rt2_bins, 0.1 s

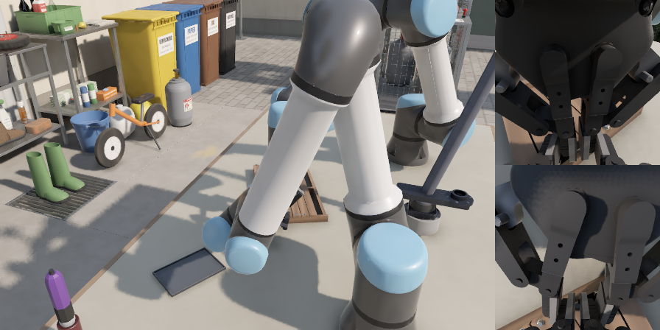R 357 133 812, 0 1 -100, 100 -7 0, 4. L 360 148 808, -18 -92 -34, -98 19 -1, 32. Camera 72 1046 1454, 34 -82 -47, -93 -38 -2

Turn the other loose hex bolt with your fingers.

0 128 128 128 128 128 128 255 128 128 128 128 128 128 101
